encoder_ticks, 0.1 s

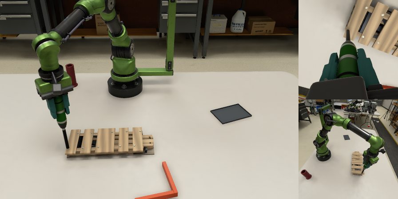R joints 15 31 -10 74 -21 90 95, 457 -178 199, 0 0 -100, -56 83 0, 31. Camera 1177 86 723, -83 2 -56, 3 100 0
2219,2401,1936,2888,1807,3070,3124,31

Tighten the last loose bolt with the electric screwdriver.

2218,2404,1936,2893,1808,3065,3128,0
